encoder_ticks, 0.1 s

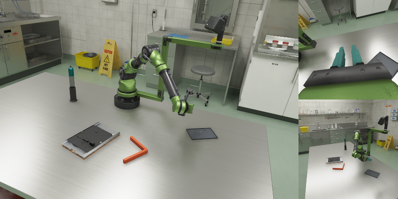R joints -53 47 3 86 10 113 2, 81 409 121, -90 1 -43, 2 100 -1, 24. Camera 1200 601 703, -84 -31 -44, -38 92 7
1440,2583,2087,3026,2163,3331,2073,24

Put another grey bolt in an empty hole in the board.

1441,2619,2118,2996,2284,3195,2193,24
